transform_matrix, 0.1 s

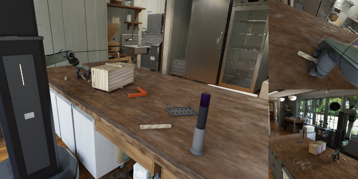R 233 -530 -1, 25 -5 -97, -19 -98 0, 15, tips 22 32 129, 23 80 130, 8 52 90, -13 49 80. Base. Camera -1219 165 425, 70 -63 -32, -66 -75 2
matrix: 0.951 -0.189 0.245 0.233 -0.184 -0.982 -0.045 -0.530 0.249 -0.002 -0.968 -0.001; gripper: 0.015; thumb: 0.022 0.032 0.129; index: 0.023 0.080 0.130; middle: 0.008 0.052 0.090; ring: -0.013 0.049 0.080
base: 0.000 0.000 0.000

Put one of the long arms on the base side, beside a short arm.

matrix: 0.950 -0.190 0.247 0.232 -0.184 -0.982 -0.046 -0.530 0.251 -0.001 -0.968 -0.005; middle: 0.008 0.052 0.089
